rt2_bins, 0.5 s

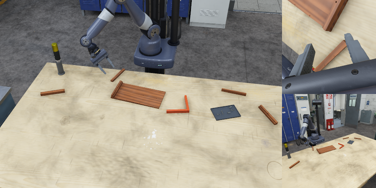R 394 -211 106, 15 61 -78, 61 -68 -41, 56. Base. Camera 1842 306 1256, -73 -16 -67, -19 98 -2

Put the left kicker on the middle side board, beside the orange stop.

0 112 138 127 64 176 45 124 128 128 128
